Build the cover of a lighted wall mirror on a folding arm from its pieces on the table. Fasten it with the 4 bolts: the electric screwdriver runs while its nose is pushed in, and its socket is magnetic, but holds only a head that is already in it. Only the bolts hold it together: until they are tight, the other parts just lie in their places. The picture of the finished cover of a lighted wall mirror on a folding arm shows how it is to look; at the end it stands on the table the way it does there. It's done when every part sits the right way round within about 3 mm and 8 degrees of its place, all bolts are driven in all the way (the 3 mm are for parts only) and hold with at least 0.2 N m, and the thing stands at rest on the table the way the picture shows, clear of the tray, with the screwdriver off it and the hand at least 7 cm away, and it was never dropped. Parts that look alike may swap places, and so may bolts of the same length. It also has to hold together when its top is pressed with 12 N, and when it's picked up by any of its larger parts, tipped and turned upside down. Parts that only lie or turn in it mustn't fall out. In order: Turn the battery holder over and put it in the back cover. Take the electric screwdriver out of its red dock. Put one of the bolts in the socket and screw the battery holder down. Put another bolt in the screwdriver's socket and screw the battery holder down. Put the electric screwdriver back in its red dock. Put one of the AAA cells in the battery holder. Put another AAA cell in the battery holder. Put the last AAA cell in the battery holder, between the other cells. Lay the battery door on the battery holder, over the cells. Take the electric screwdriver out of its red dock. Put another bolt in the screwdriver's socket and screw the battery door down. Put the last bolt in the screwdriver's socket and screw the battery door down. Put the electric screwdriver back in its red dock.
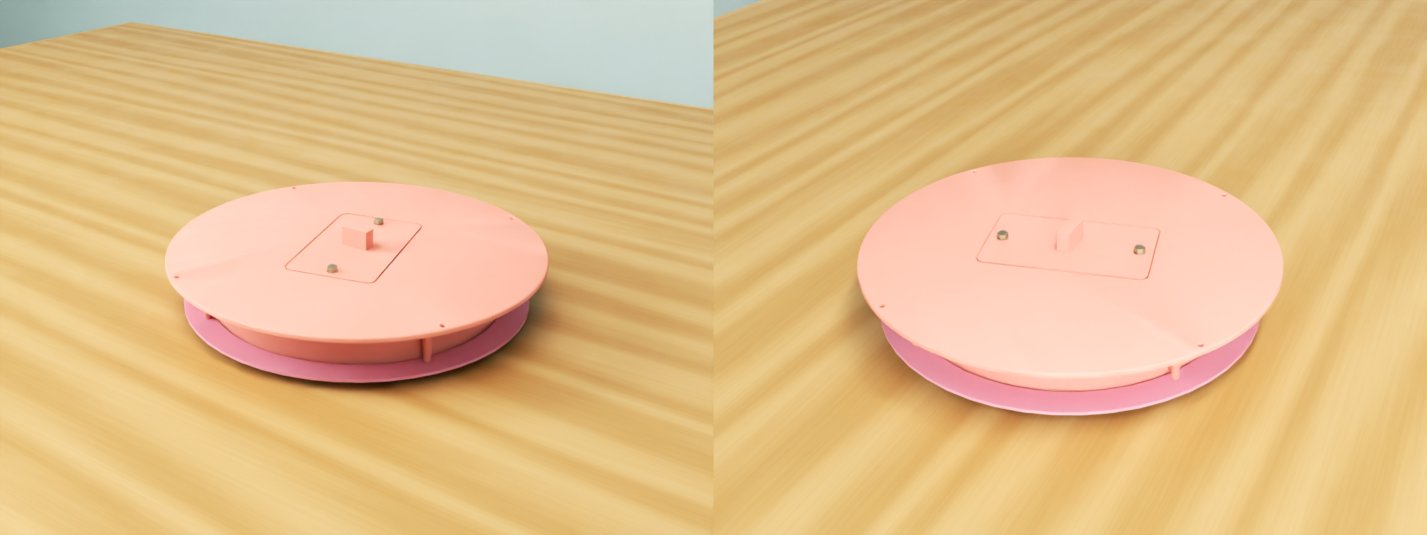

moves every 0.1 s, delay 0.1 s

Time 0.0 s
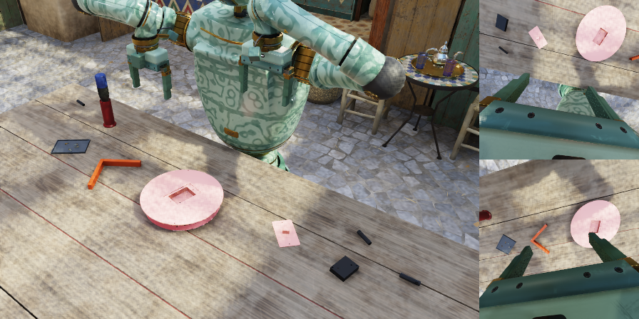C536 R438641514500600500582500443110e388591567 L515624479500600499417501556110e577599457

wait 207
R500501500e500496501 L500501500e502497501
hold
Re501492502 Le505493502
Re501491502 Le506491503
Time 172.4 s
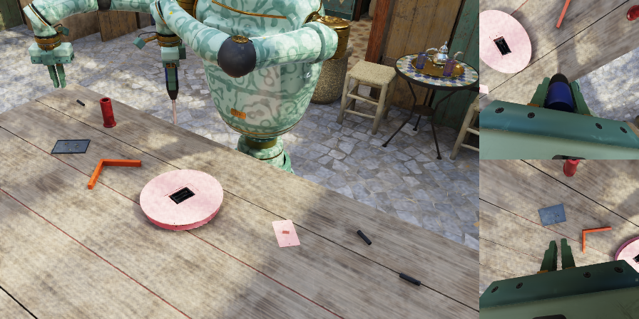C536 R363650541500600501600500506009e384602611 L449645535499600499481500598037e498599482

hold
hold
hold
hold
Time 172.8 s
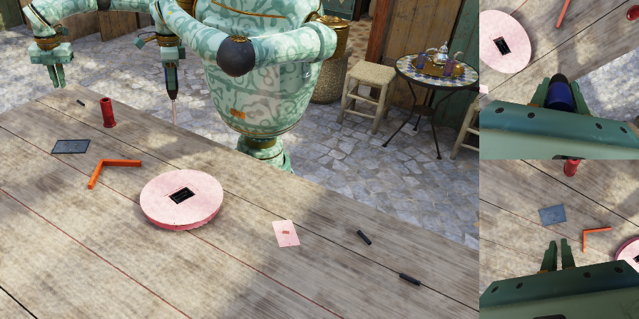C536 R363651541500600500600500506009e383602611 L449645535499600499481501598037e498599482

hold
hold
hold
hold
hold
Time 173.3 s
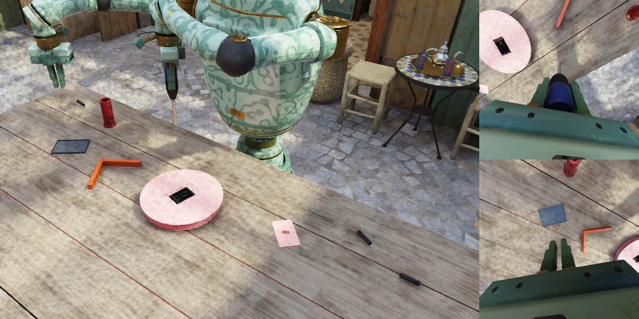C536 R362651541500600500600500506009e383602611 L449645535499600499481501598037e497599482

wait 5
R500503501 L502499497
R499509501 L503499490
R498519501 L506500479
R496530501 L510500466
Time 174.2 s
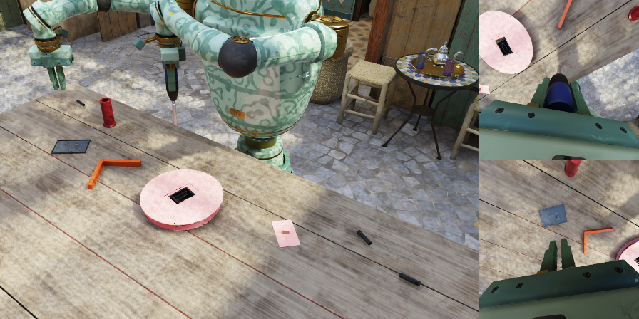C536 R362654541500600500600500506009e383602611 L450645532499600499481501598037e499599481

R494539501 L513500457
R494544502 L514500452e529509472
R494546503 L514501450500501499500
R494547504 L514502450
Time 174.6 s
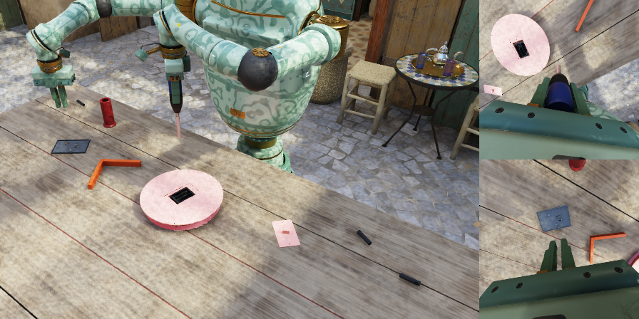C536 R359674542500600501600500506009e383609610 L456646510499600500482500598037e513603466

R494546504 L514501450
R495542503 L514500449e531509481
R496533502 L514500450
R498522501 L513501453
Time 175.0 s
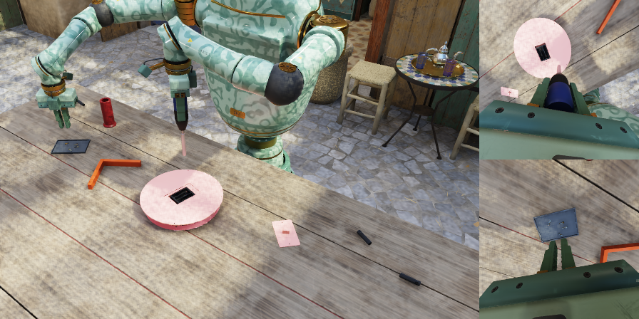C536 R356692543500600501600500506009e384615607 L462647488499600499482500598037e526607458

R500512501 L510500461
R500505501 L508500474
R500500501500501500500 L505499487
L502499495
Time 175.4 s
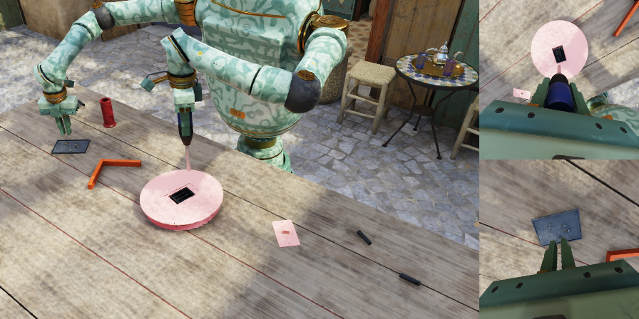C536 R356695543500600501600500506009e384617607 L465647476500600499482501598037e533608456

hold
hold
hold
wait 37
R501501499500497500500
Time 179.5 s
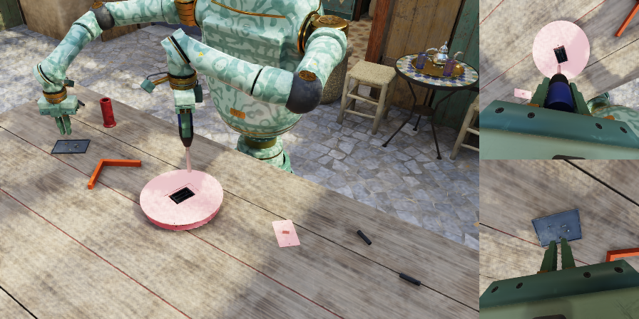C536 R356695543500600501600500506009e384617607 L465647476500600499482501598037e533608455

R502503497500493500500
R503506495500487500500
R504508493500480500500
R504510490499475500500
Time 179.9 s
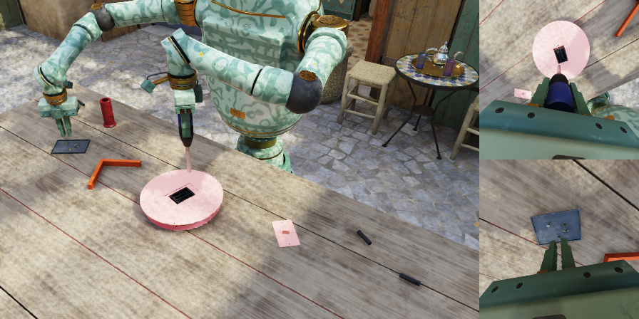C536 R357697542500600501599500516009e384618605 L465647476500600499482501598037e533608455

R505511489499473501500
R505512490500473501500e500505489
R504512492500473500500
R503512494500480500500
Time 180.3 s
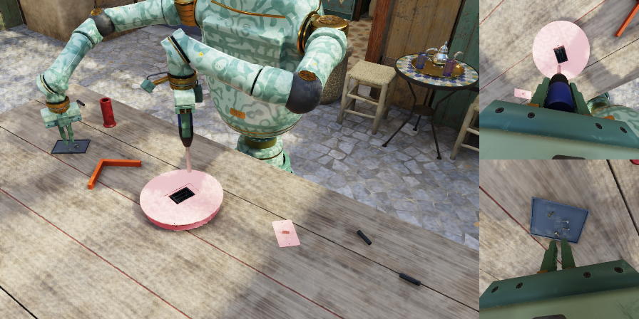C536 R359702538500600500582500557009e384621600 L465647476500600499482501598037e533608455

R502511499500491500500
R500507501
R500503501
hold
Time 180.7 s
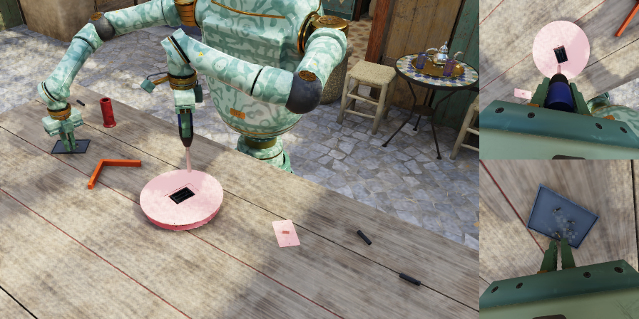C536 R360707537500600501574499568009e384623599 L465647476500600499482501598037e533608455

hold
hold
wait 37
R500499501500499500500
R497500504500498500500
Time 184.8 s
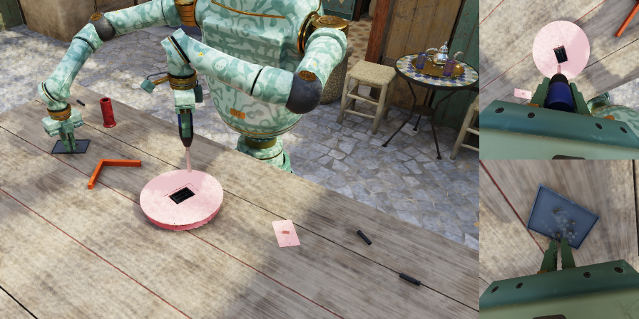C536 R360707537500600501574500568009e384623599 L465647476500600499482501598037e533608455

R494501507500497501500
R493502510499497501500
R493503510499497500500
R495506507
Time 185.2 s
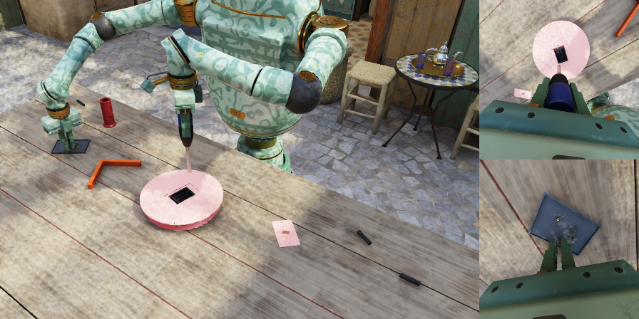C536 R357708540499600500571500571009e385623600 L465647476500600499482501598037e533608455

R498507504500499500500
R500505501
R500503501
R501501500
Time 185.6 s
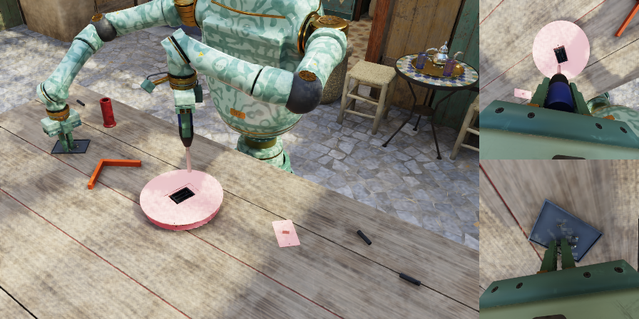C536 R356710541500600500570500572009e385624601 L465647476500600499482501598037e533608455

R501501501500500500491
hold
R500501500
hold
hold
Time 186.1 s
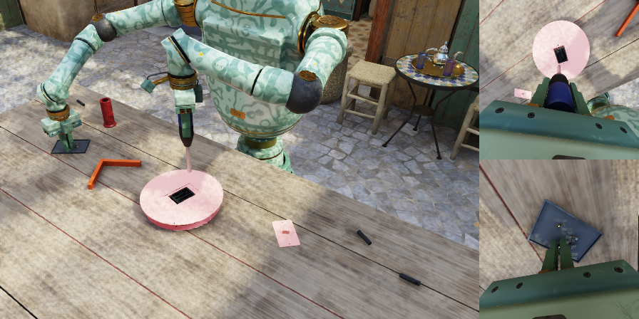C536 R356710541500600500570500572006e385624600 L466647476500600499482501598037e533608455

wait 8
R500500500500499500500
R499498501500497500500
R498496501500491500500
R496496501500482500500
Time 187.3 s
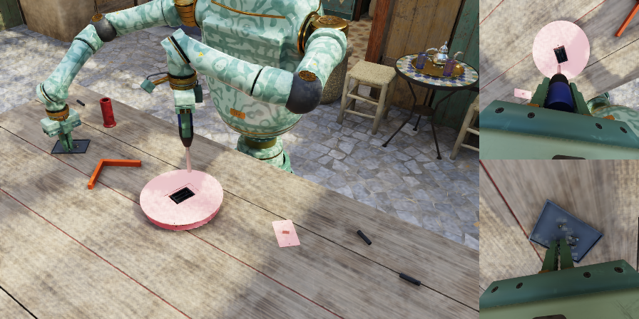C536 R356710542500600500567500574006e385624600 L465648476500600499482501598037e533608455

R493497501500474500500
R492499501500470500500
R493499501500471501500
R494499501500473501500
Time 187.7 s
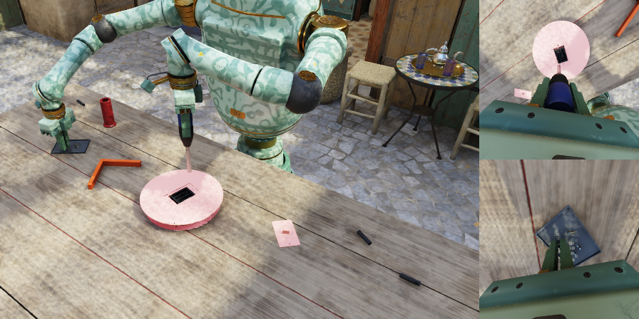C536 R353709542500600500534500594006e385625600 L465647476500600499482501598037e533608455

R495500502500478500500
R497503501500488500500
R499503501499495500500
hold
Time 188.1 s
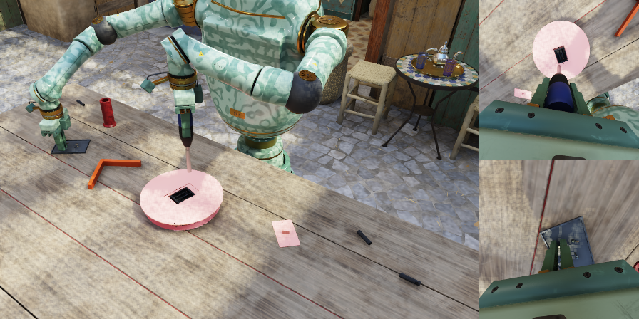C536 R351710543500600500508500600006e385626599 L465647476500600499482501598037e533608455

R500500501500500500515
R501500500500500500504
R501498500
R501495500e498494500
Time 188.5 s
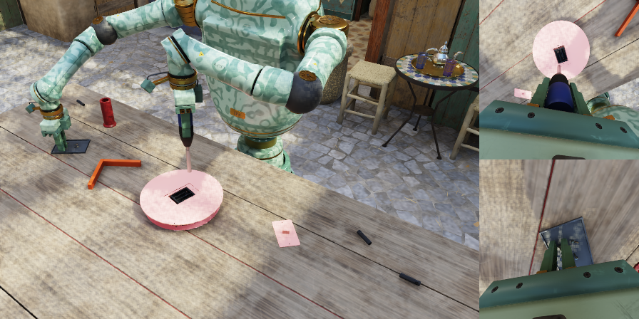C536 R351710543500600500507500600010e385627599 L466647476500600499482501598037e533608455

R503492500
R509492499
R514494499
R514496499500500500503
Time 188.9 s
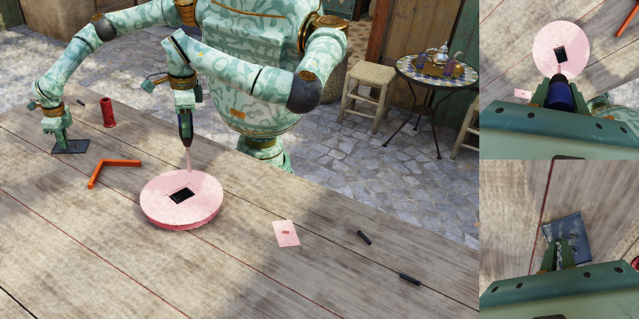C536 R353707543500600500507500600010e385624600 L465647476500600499482501598037e533608455

R510498499
R506499500500500500495
R502499500
hold
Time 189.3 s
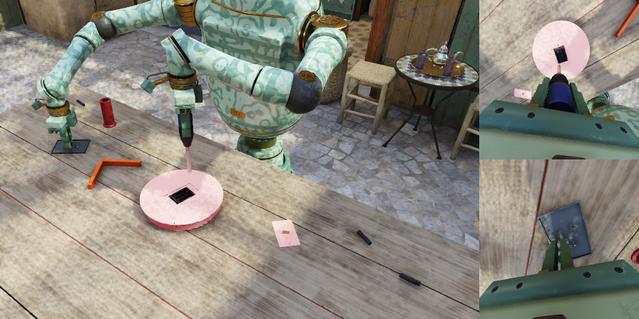C536 R357707542500600500507500600007e385623602 L465647476500600499482501598037e533608455

hold
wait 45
R500500501
R498501501500499500500
R497503501500497500500
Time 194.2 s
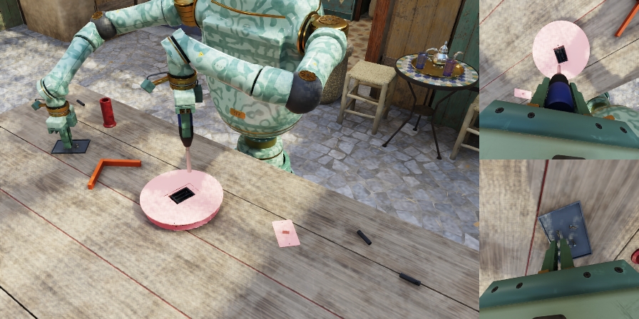C536 R357707542500600500507500600007e385623602 L465647476500600499482501598037e533608455

R497504500500497500500
R498504500500498500500
R499504501
R500504501500499500500
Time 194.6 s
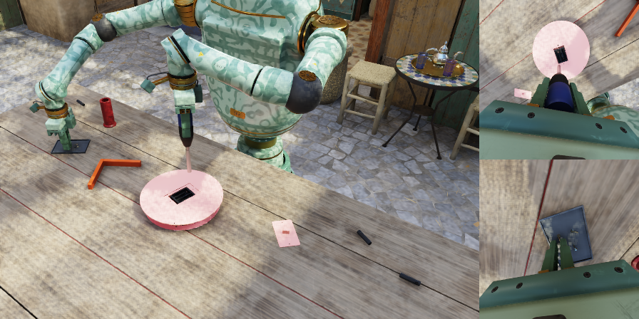C536 R355709542500600500503500600007e385625601 L465647476500600499482501598037e533608455

R500504501
R500504501
R500504500
R500499500
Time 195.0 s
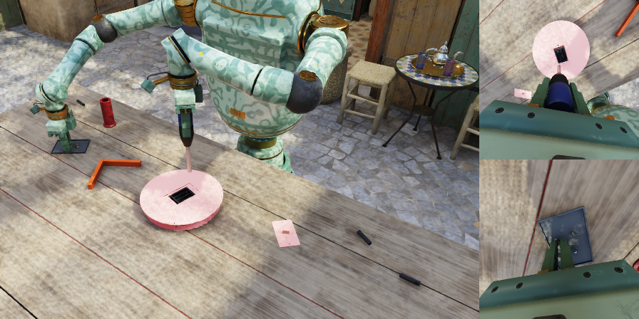C536 R355710543500600500502500600007e385625600 L466647476500600499482501598037e533608455

hold
hold
R501499501
hold
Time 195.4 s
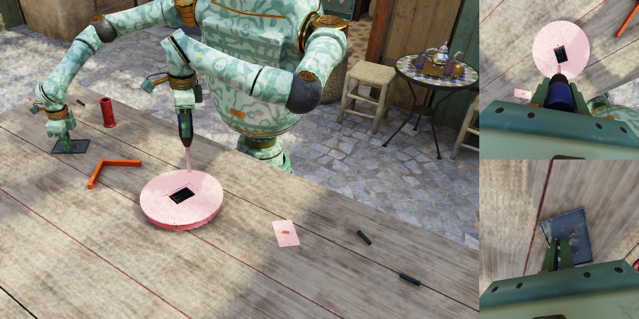C536 R355710542500600500502500600007e385625600 L465647476500600499482501598037e533608455

hold
hold
hold
hold
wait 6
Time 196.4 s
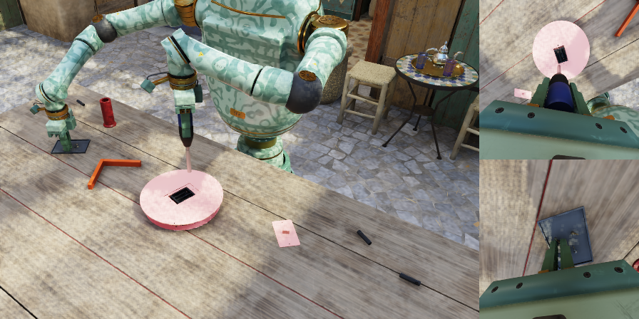C536 R355710543500600500502500600007e385625601 L465647476500600499482501598037e533608455

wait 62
R501499500500499500500
R501499501500496500500
R500499501500491500500
R500499501500487500500
R500499501500485500500
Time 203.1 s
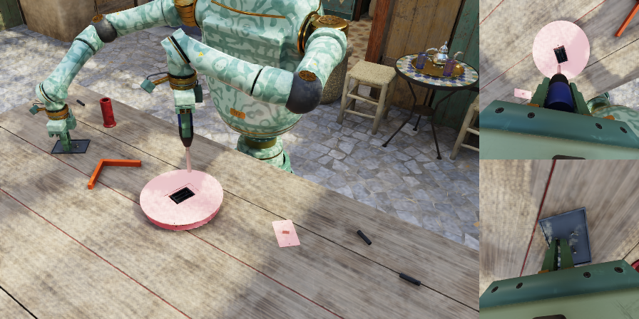C536 R355710543500600500493500600007e385625601 L465647476500600499482501598037e533608455

R500499501500484501500
R501500501500487501500
R501500501500491500500
R501500501500495500500
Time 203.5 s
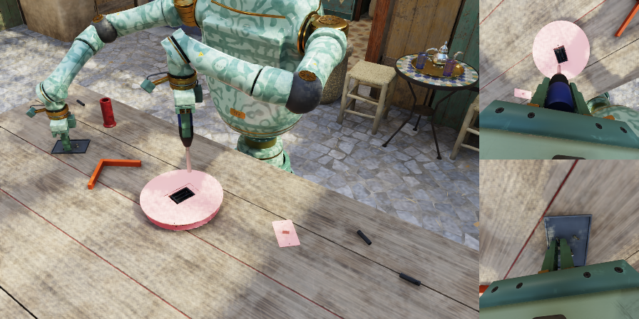C536 R355710543499600500474500596007e385626601 L465647476500600499482501598037e533608455

R500499500500498500500
R500499500
hold
hold
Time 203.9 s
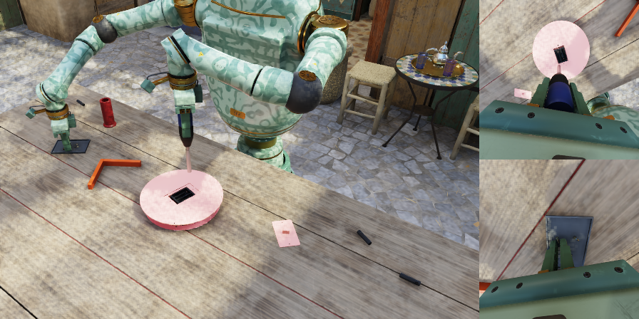C536 R355710543500600500469500595007e385626601 L465647476500600499482501598037e533608455

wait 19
R501499500500500500493
hold
hold
hold
R500500501
hold
hold
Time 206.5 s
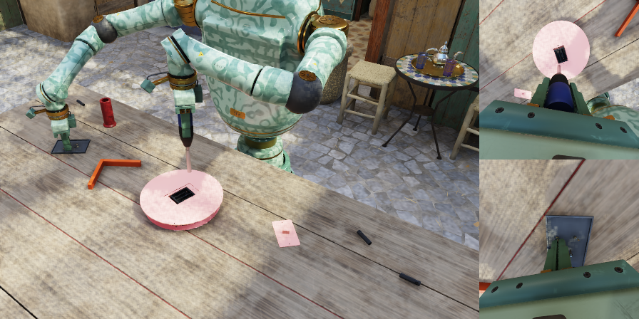C536 R355710543500600500469500595001e385626601 L465647476500600499482501598037e533608455

hold
hold
hold
hold
